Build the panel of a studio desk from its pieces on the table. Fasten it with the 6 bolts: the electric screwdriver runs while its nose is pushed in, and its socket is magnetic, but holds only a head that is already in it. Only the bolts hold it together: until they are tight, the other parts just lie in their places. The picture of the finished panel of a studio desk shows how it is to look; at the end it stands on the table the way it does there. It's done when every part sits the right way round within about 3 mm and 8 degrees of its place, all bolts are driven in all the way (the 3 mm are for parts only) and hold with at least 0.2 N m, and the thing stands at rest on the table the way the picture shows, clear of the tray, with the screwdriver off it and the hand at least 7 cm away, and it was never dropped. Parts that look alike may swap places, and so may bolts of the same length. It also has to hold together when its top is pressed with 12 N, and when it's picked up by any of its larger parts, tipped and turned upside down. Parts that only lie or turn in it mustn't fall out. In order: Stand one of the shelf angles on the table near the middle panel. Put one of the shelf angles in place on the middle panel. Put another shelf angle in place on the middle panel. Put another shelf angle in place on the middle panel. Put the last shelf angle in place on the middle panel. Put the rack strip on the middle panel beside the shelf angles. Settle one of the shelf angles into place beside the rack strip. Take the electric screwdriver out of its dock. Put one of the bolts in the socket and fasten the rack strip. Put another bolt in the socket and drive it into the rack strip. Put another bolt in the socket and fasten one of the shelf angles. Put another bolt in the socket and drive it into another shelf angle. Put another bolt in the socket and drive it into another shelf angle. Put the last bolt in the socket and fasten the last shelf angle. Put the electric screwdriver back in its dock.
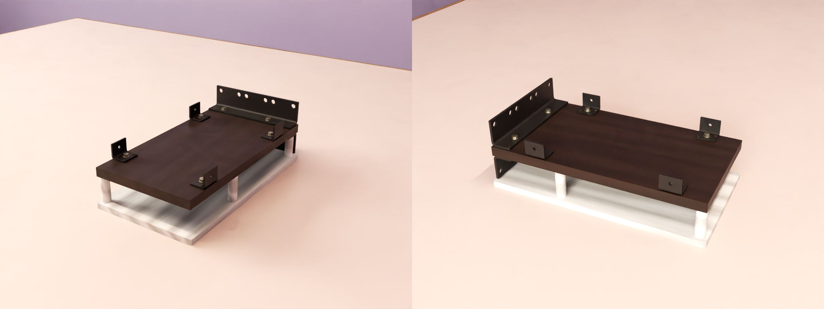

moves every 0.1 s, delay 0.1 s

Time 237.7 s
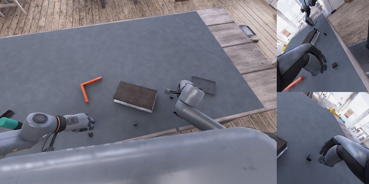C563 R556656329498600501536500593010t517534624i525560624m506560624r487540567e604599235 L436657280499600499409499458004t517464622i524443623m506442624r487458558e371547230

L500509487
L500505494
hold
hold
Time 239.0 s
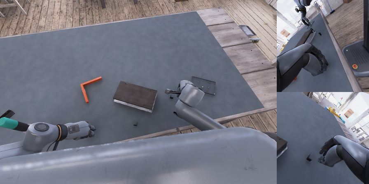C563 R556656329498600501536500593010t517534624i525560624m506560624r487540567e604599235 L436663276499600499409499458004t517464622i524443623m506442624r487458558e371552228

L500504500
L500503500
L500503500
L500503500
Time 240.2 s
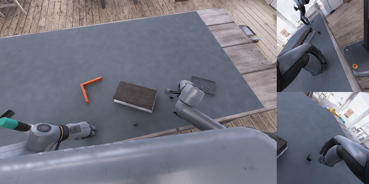C563 R556656329498600501536500593010t517534624i525560624m506560624r487540567e604599235 L436666276499600499409499458003t517464622i524444623m506443623r487458558e372554228

hold
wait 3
L499500500t500499500i500502500m500502500
Lt501494499i500505500m500504499
Lt501491498i499506499m500505498
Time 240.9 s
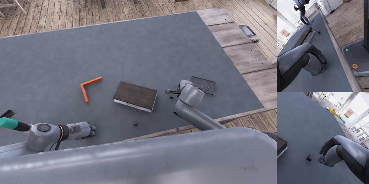C563 R556656329498600501536500593010t517534624i525560624m506560624r487540567e604599235 L436666276499600499409499458002t517463622i524445623m506444623r487458558e372554228

Lt501492497i500505498m500504498r500499499
Lt501492497i499506498m500505498
hold
Lr500500499
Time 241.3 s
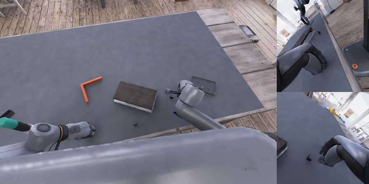C563 R556656329498600501536500593010t517534624i525560624m506560624r487540567e604599235 L436666276499600499409499458000t517461621i524447623m506446623r486457557e372554228

Lt501491497
Li500506498
hold
Lt500495499i500503499m500502500
Lt500499500i500501500m500501500
L500500500t500500499i500499500m500500499
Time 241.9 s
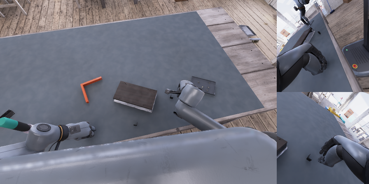C563 R556656329498600501536500593010t517534624i525560624m506560624r487540567e604599235 L436666276499600499409499458000t517461622i524447624m506446623r486457556e372554228

L500499500t500500499m500500499
Lt500499501i500501500m500500501r500502510
Lt501493499i500504499m500503500r500502508
Lt501488497i499507498m500506498r500501503
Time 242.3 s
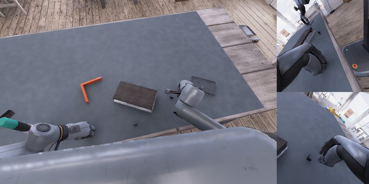C563 R556656329498600501536500593010t517534624i525560624m506560624r487540567e604599235 L436665276499600499409499458000t517463622i524446624m506446624r487459561e372554228

Lt501488496r500500497
Lt501488496i499507497m500506497
Lr500500497
Lr500499497
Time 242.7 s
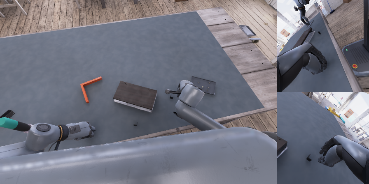C563 R556656329498600501536500593010t517534624i525560624m506560624r487540567e604599235 L436665276499600499409499458000t517461622i524447624m506447624r487459561e372554228

hold
Lr500499498
Lr500499498
hold
hold
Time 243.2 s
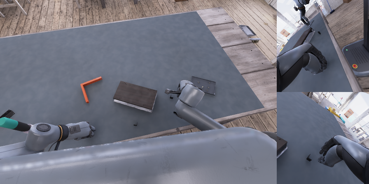C563 R556656329498600501536500593010t517534624i525560624m506560624r487540567e604599235 L436665276499600499409499458000t517461622i524447624m506447624r486458556e372554228

hold
L500499499t501490497i500506498m500505498
Lt501496499i500503499m500502499
Lt500501500i500499500m500499500
Lt500501500
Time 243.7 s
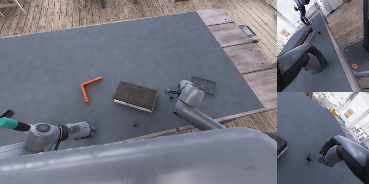C563 R556656329498600501536500593010t517534624i525560624m506560624r487540567e604599235 L436665276499600499409499458000t517461623i524447624m506447624r486458556e372553228

Lt500502500i500498500m500498500
Lt500502500i500498500m500498500
Lm500498500
Li500497500m500497500r500501502
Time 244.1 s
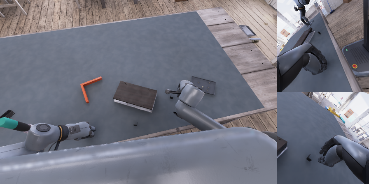C563 R556656329498600501536500593010t517534624i525560624m506560624r487540567e604599235 L436665276499600499409499458003t517464623i524444624m506445624r486458556e372553228

Lt500501500i500497500m500497500r500501505
L501493501i500497500m500497500r500502508
L500484502t500502501m500498501
L498481507r500501505
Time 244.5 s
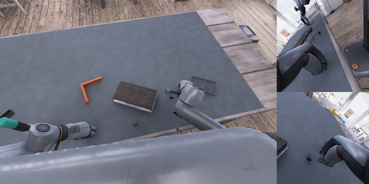C563 R556656329498600501536500593010t517534624i525560624m506560624r487540567e604599235 L436664276499600499409499458007t517465623i525442624m506442624r487459561e372552228

L497482513
L497484516499500500500i500499500r500500502
L496487516
L497492511
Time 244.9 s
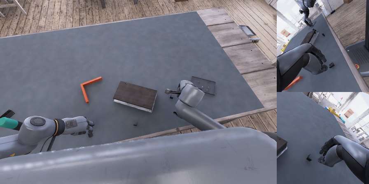C563 R556656329498600501536500593010t517534624i525560624m506560624r487540567e604599235 L435655282499600498409498458010t517466624i525440624m506440625r487460566e371544232

hold
hold
hold
hold
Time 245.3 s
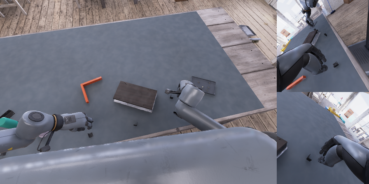C563 R556656329498600501536500593010t517534624i525560624m506560624r487540567e604599235 L435654283499600498409498458010t517466624i525440624m506440625r487460567e371544233

hold
hold
hold
hold
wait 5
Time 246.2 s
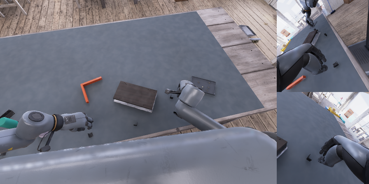C563 R556656329498600501536500593010t517534624i525560624m506560624r487540567e604599235 L435654283499600498409498458010t517466624i525440624m506440625r487460567e371544233

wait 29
L500501499
L502506490500499500500
L503512481501498500500
L503514480501498500500
L502514485500498500500
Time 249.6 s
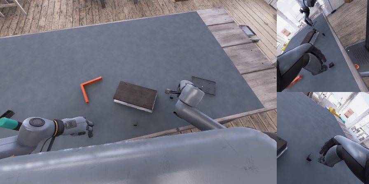C563 R556656329498600501536500593010t517534624i525560624m506560624r487540567e604599235 L435658277499600499410499456010t517466624i525440624m506440625r487460567e371547228

L501509493
hold
hold
L500500500
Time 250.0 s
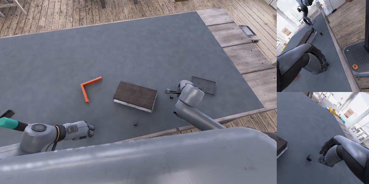C563 R556656329498600501536500593010t517534624i525560624m506560624r487540567e604599235 L436661275499600498410498455010t517466624i525440624m506440625r487460567e371549227

hold
L500501500
L500503500
L500505500
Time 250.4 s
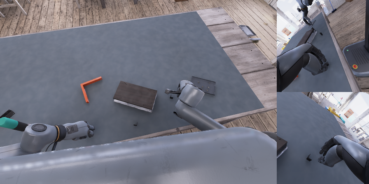C563 R556656329498600501536500593010t517534624i525560624m506560624r487540567e604599235 L436661275499600499410498455010t517466624i525440624m506440625r487460567e371550227

L501505500
L501505500
L500504500
L500504500
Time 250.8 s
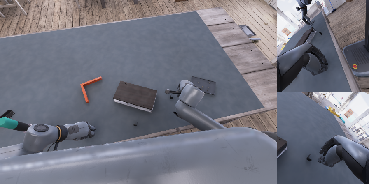C563 R556656329498600501536500593010t517534624i525560624m506560624r487540567e604599235 L436663276499600499410499455010t517466624i525440624m506440625r487460567e371552227

L500505500
L500504500
L500502499
L500502500
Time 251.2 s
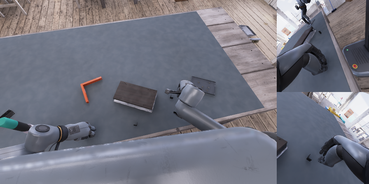C563 R556656329498600501536500593010t517534624i525560624m506560624r487540567e604599235 L436665275499600498410498455010t517466624i525440624m506440625r487460567e372553227

L500502500
L501502500
L500502500m500499500
L500500500
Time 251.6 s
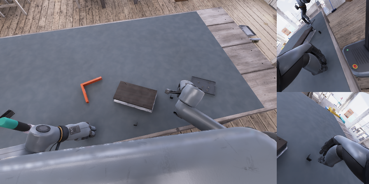C563 R556656329498600501536500593010t517534624i525560624m506560624r487540567e604599235 L436666276499600499410499455009t517466624i525440624m506442624r487460567e372554227

Li500499501m500498501
hold
hold
hold
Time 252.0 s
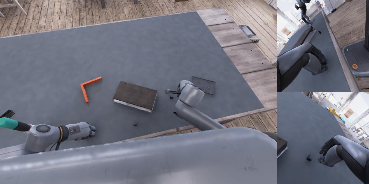C563 R556656329498600501536500593010t517534624i525560624m506560624r487540567e604599235 L436665276499600499410499455010t517466624i525440625m506440625r487460567e372554227

hold
Lt500498500i500501500m500501500
Lt500494500m500505500
hold
Lt500495500m500505500
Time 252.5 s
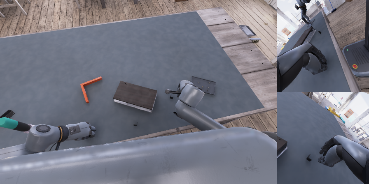C563 R556656329498600501536500593010t517534624i525560624m506560624r487540567e604599235 L436665276499600499410499455004t517462624i525441625m506444625r487460567e372554227

Lt500499500m500505500
Lt501494498i500504499m500501499
Lt501488496i499507498m500503498r500500497
Lt502483493i499508497m500504496
